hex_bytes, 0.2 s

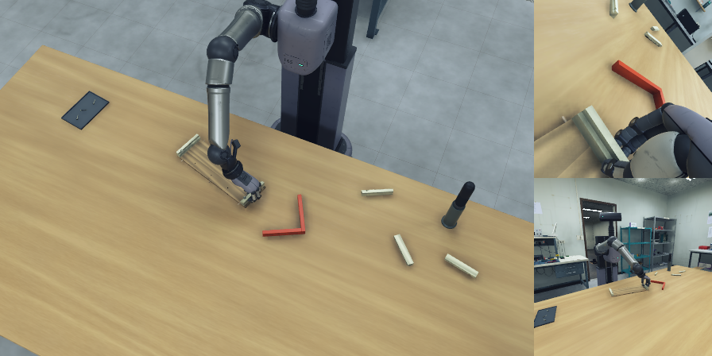R -63 1530 901, 1 100 2, 86 0 -51, 6, tips 12 29 104, 18 48 105, 4 47 105, -10 45 101. Base. Camera 1552, -1 85 53, 100 1 0

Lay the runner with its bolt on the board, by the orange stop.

800800800800800800FFF800800800800800800800800800800800800800800800
